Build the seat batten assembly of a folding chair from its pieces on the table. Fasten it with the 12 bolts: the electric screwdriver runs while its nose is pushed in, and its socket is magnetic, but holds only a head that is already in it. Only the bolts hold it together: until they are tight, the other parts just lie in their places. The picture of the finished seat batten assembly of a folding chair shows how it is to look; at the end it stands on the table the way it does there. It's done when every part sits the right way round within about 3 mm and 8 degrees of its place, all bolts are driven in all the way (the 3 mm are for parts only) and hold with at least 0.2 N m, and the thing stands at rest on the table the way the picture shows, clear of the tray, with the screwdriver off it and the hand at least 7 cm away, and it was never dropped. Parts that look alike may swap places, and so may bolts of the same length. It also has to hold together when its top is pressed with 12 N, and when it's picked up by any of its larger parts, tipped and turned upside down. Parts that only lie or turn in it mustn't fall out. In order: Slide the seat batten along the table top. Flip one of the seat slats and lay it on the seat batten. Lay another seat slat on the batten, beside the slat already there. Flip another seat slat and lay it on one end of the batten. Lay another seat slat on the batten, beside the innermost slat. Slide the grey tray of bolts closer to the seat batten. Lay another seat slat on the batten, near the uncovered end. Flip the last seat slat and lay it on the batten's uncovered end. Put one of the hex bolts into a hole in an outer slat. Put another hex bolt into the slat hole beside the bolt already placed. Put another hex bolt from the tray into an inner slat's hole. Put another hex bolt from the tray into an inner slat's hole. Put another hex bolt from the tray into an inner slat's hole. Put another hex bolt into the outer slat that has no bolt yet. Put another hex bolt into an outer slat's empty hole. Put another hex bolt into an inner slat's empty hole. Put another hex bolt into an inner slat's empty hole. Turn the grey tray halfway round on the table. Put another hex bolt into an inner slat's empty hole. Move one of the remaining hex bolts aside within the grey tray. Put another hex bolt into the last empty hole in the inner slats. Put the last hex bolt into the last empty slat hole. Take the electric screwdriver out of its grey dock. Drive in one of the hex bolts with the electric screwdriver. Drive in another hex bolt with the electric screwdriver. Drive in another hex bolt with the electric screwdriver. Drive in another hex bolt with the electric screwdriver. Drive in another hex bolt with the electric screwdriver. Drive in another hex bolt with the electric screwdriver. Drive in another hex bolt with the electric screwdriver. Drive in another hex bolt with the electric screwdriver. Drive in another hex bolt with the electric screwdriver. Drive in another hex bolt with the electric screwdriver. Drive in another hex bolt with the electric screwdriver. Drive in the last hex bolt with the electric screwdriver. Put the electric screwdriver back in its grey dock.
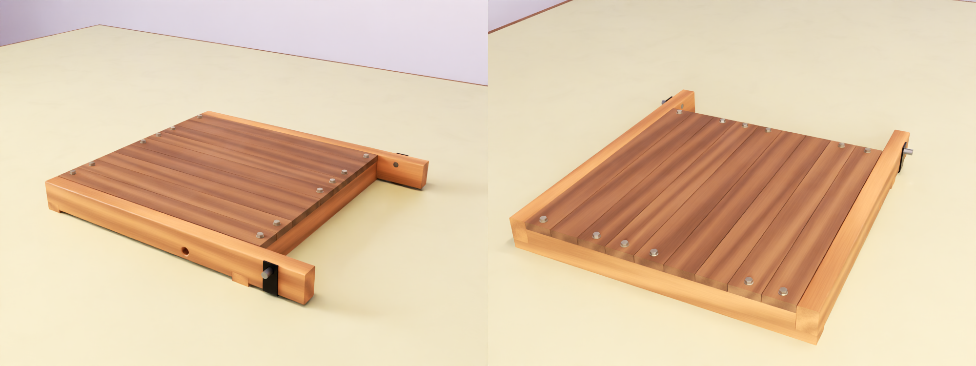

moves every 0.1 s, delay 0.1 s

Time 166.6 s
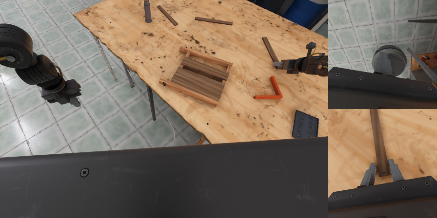C565 R660652391499571571600500502026e641571290 L406636319500600499595500532000e358542292

hold
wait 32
R500499500
R500495500
R497490499
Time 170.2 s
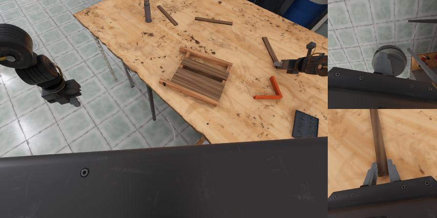C565 R660652391499571571600500502026e641571290 L406636319500600499595500532000e358542292

R491484497500497500500
R483480494500494501500
R472477490499491502500
R461477486498488502500
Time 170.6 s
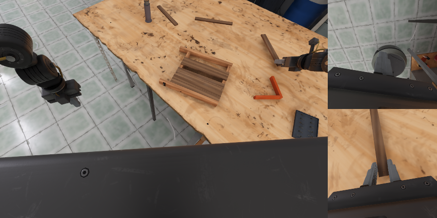C565 R655645389495571570600501507026e644567287 L406636319500600499595500532000e358542292

R454477482498486502500
R451478479498484502500
R448479479498483502500
R447479480498483503500
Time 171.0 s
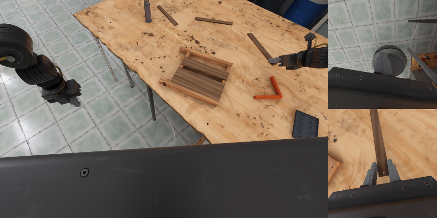C565 R634635381477573565595503530026e650558278 L406636319500600499595500532000e358542292

R448480482497483503500
R449481482497483503500 L501499500500499500500
R447482483498483502500 L505497501499497500500
R447483483498483502500 L513493503499493501500
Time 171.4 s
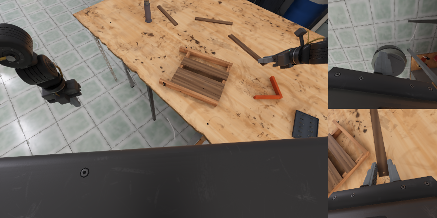C565 R612627373461574555586508551026e651555276 L407636319500600499594500534000e359542293

R446483481497483503500e497492507 L524487505498488502500e521486523
R448483479497483503500 L534482507497484502500e532477531
R448485477498483503500 L543478509496480502500
R448489477498483502500 L547476510496477503500e546471534
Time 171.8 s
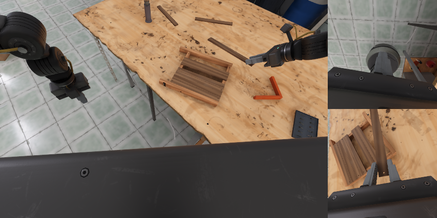C565 R593621366448574543573511567026e650553278 L418631321498600496587504550000e367537300

R447490476497482502500 L547475511495476503500e549470530
R448490477497482503500 L545475512495476503500
R447489477497483503500 L546475511496475503500
R447490478498483502500 L546476509496476503500e544478516
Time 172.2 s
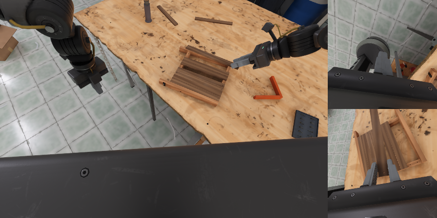C565 R571617356437573526553516583026e647552284 L437620326496599488564512576000e386526313

R446491478498483502500 L546475509496476502500e545475513
R447493478498483502500 L546475510495476502514
R447492478497483503500 L547474511495476502508e541485509
R447492478497483503500 L546475511496476503530e544482504
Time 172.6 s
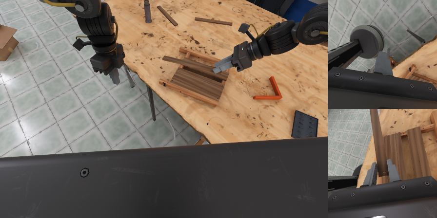C565 R546613346431572505528521594026e638553298 L459609331498598480529520593005e408517320

R447493478498482502500e471498533 L545475511496477503500
R450495479498483502500 L540480508496480502540
R454497481498485502500 L532490505497484501540
R460499483498487502500 L522503502498489501535
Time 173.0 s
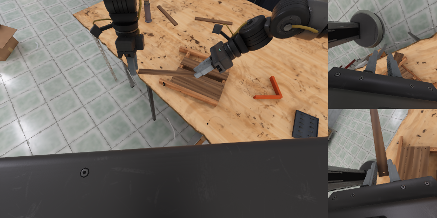C565 R525611338430570486505524597026e625552312 L476600334501597475500525597039e423513321

R471498487499490502500 L512513498499494501500
R481497491499494501500 L505517496500497500500
R491498495 L502515496
R497499498500499501500 L501510497
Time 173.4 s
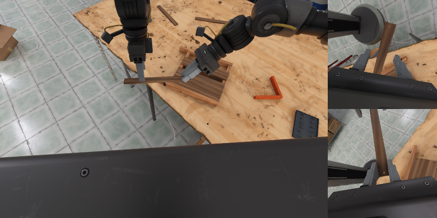C565 R516610334431569478495526596026e619552317 L479605333501596474494526596059e426517323

hold
hold
hold
hold
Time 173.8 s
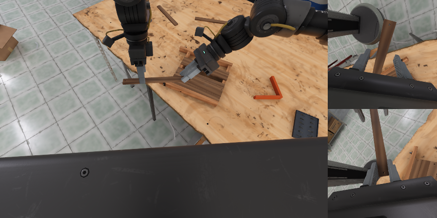C565 R516610334430568478494525597026e619553317 L479607333502597474494526596059e426519323

hold
B500500498
R503500499500501500500 L503500501500501500500 B500500491
R509500498500502500500 L509500502500502500500 B500500477
R518500497500504500500 L518500502500504500500e521496500 B500500462
R525500496500506500500 L525500502500506501500 B500500450
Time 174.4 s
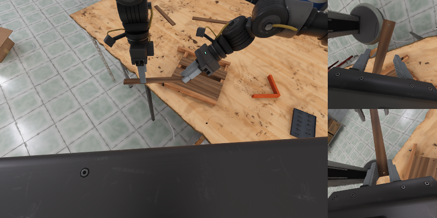C565 R519610333430568479496526597026e625553312 L482607333502596474496526596059e432518324

R526499495500506501500 L526499502500506501500 B500500440
R522499494500505501500 L522499501500505500500 B500500432
R517499495500504500500 L517499501501504500500 B500500427
R512500496500503499500 L512500500501504500500 B500500424
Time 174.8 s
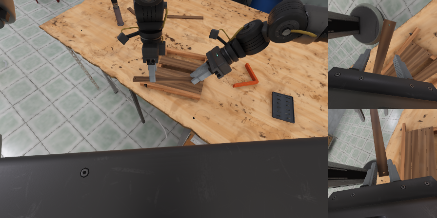C565 R528610331428568485504526597026e633553303 L491607334499596473504527596059e443518324

R508500497500502500500 L508500500 B500500425
R503500499e503496497 L503500500 B500500430
R496499501 L496500500500499500500 B500500437
R489499502500498499500 L489500499500498499500 B500500446
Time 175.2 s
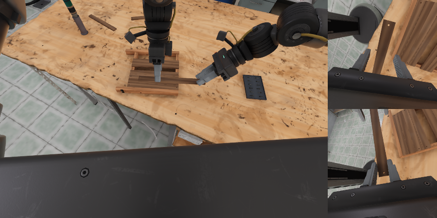C565 R530610331428568486506526596026e634552302 L493607335498597474506526596059e444518324

R484499503500496499500 L484499499500496499500 B500500459
R480500505500495500500 L480500499500495500500 B500500472
R477500506500495500500 L476500498500494500500 B500500486
R475500505500494500500 L475500497500494500500
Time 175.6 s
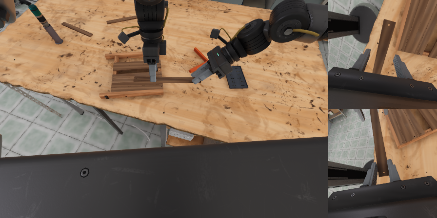C565 R524610332429568482501526597026e626552312 L487606334499597474501526597059e434518324

R477499504500495500500 L477500497500495500500
R484499502500497500500 L485500497500497500500
R493500500500498500500 L493500498500498500500
R499500500 L499500499
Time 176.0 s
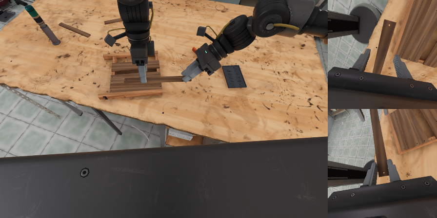C565 R517610334431568478495526596026e620552317 L480607333501597474495526597059e427518323

hold
hold
hold
hold
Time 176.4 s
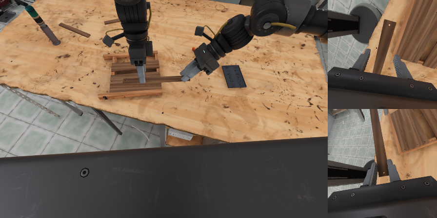C565 R516610334431568477494526596026e619552317 L479607333501597474494526596059e426518323

hold
hold
hold
hold
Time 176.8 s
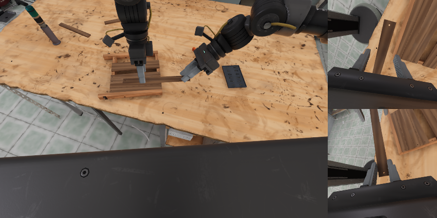C565 R516610334431568477494526596026e619552317 L479607333501597474494526596059e426518323

hold
L500500500500500500490
L499501499
L499504498500500500483
L498507498
L498510497
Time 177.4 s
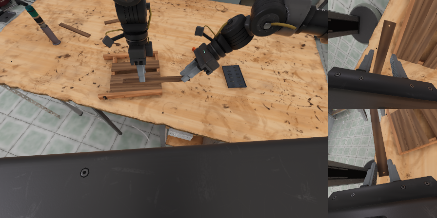C565 R516610334431568477494526596026e619552317 L479608333501597474494526596040e425519324

L498510498499501499500
L499507499
L500503500500500500500
L500501500
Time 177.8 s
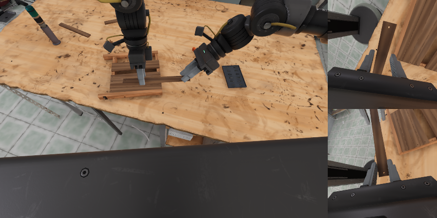C565 R516610334431568477494526596026e619552317 L479611332502596473495527596040e425522324

hold
hold
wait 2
L500500499
L500499498
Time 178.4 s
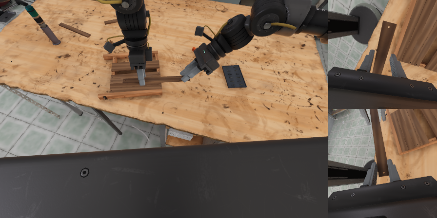C565 R516610334431568477494526596026e619552317 L479611332502596474495526596040e425522324

hold
L499499499
L499500499500500500475
hold
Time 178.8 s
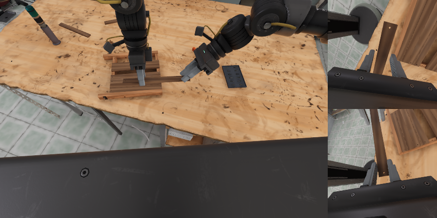C565 R516610334431568477494526596026e619552317 L478611331502597474495526596036e424521324

hold
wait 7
R500500500500500500522
hold
hold
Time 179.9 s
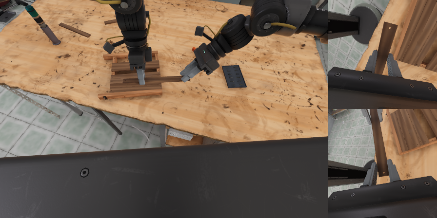C565 R516610334431568477494526596026e619552317 L478611331502596474495526596026e424522324

hold
L500499500
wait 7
L500500500
hold
hold
hold
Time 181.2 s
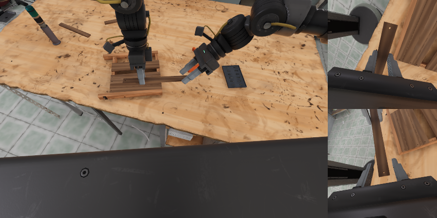C565 R516610334431568477494526596048e619552317 L478611331502596474495526596026e424521324

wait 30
R500497500500500500505
R502494501
R506489503500500500507
R509483505500501499500 L499500500
R514481506499504498504 L496503504501500500500
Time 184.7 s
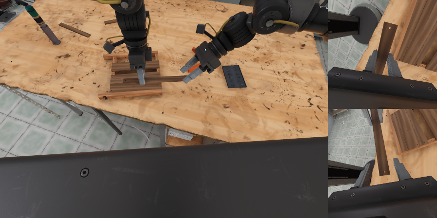C565 R518606335431568478495526596055e620549316 L478611331502596474495526596026e424521324

R520484506497509496500 L492506510502499500500
R526492505496515493500 L486510518503499500500
R528500503494520490500 L480514524505499501500
R532509500492525488500 L475518529507499501500
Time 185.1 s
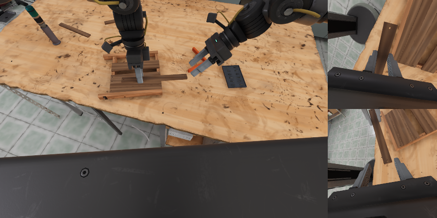C565 R527601337433573485512530595059e627545311 L474614337502597477494523597026e422524325

R534514498492527486500 L472520533507499501500
R536517497492529485504 L470523536507499500500
R536517496492529485500 L470525538508499500500e491512501
R536518495491529486500e508493491 L470526538508499501500
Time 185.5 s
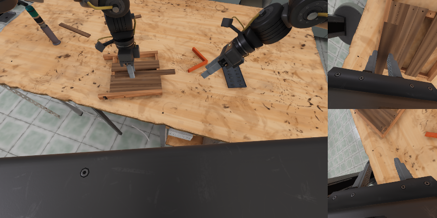C565 R540606336444583499549534580059e632544306 L464622349501599485493515599026e418527325

R536517495491529486497 L470524539508499501500
R537517494491529485500 L472524536507499501500
R536517493491529485500 L476524530506499501500
R536514494492529485500 L483520523505500500500
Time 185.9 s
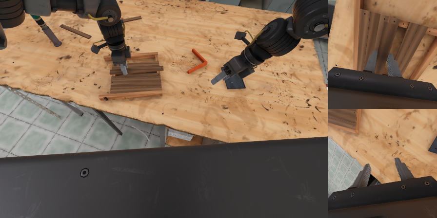C565 R555616334463593507583529548060e635544303 L452635365500600494491505599026e416536326

R538514493492529485500e495485503 L490517514504500500500
R536514493492527486500e493478504 L496514506e496517500
R534514493492526487500e491478505 L498510502
R529511495493522489500e491484506 L499505500
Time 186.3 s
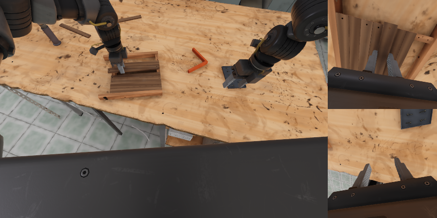C565 R572621331488599505599512502060e633535303 L447641371500600500491500600026e415542327

R522508497495517491500 L500502500
R514505498497510494500
hold
hold
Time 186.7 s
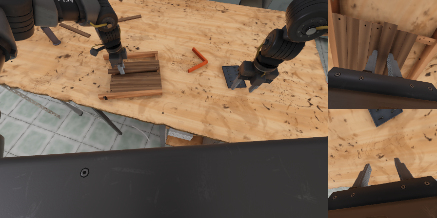C565 R580624329500600500598500480060e631534305 L446642371500600500491500600026e416542327

R500500500500500500500
R500500500
hold
hold
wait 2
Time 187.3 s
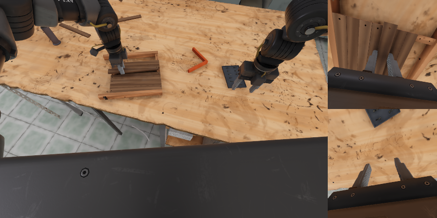C565 R580624330500600500598500480060e631534305 L447642371500600500491500600026e416542327

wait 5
L501500500497500500500
L502501500493500499500
L504503500489500499500
L505504500488500499500
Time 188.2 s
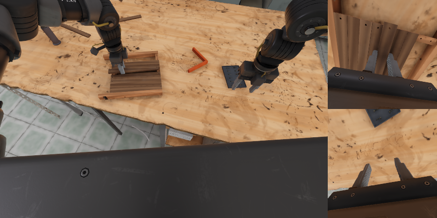C565 R580624330500600500598500480060e631534305 L447642372501600493491507599026e422544328

L505504500491500499500
L502504500
L500504500499500500500
L499502501
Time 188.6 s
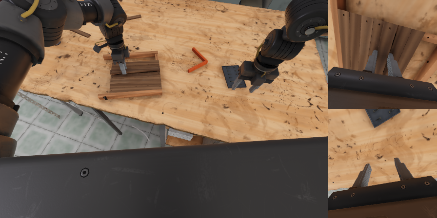C565 R580624329500600500598500480060e631534305 L448644371502599483491517598026e429549328

L500500502
L500500503e505506500
L501500503
hold
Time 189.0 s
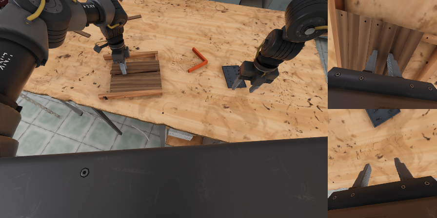C565 R580625330500600500598500480060e631534305 L448645372502598483491517598026e431550328

L500500501501500500500
L499500500503500500500
L499501500505500501500
L499501500507500501500e476498499
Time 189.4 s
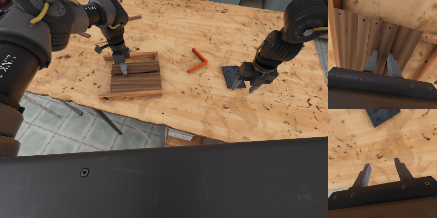C565 R580625330500600500598500480060e631534305 L448646373501599485491515599026e428551328

L499501500508500501500
L499500500508500500500
L500500500506500500500
L501501500505500500500
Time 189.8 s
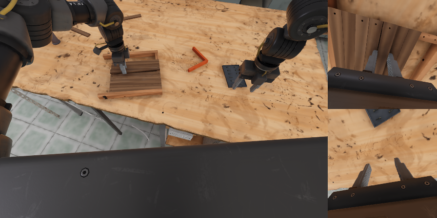C565 R580623330500600500598500480060e631533305 L448644373500600496491504600026e419548327

hold
hold
hold
hold
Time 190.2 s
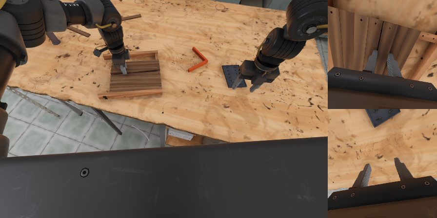C565 R580623330500600500598500480060e631533305 L449644373500600500491500600026e418547327

hold
L500500500500500500515
L500500500500500500510
hold
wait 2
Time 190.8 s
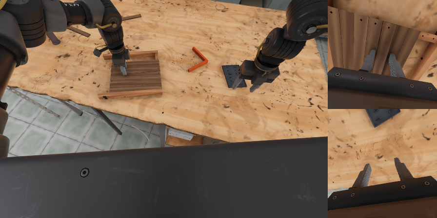C565 R580623330500600500598500480060e631533305 L449644373500600500491500600036e418547327

L500497499
L500493499
L503492500
L507494499
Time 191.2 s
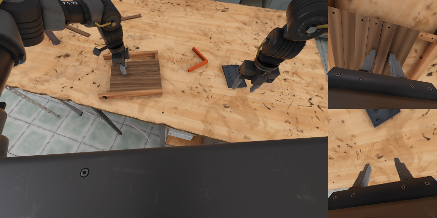C565 R580623330500600500598500480060e631533305 L449642373500600500491500600036e418546327

L507496499
L504498500
hold
L500501500500500500464
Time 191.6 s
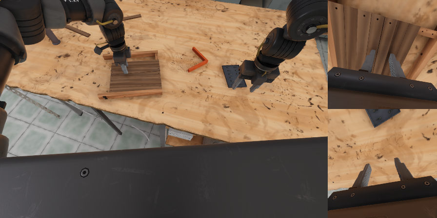C565 R580623330500600500598500480060e631533305 L451641373500600500491500600036e419546327

hold
hold
hold
hold
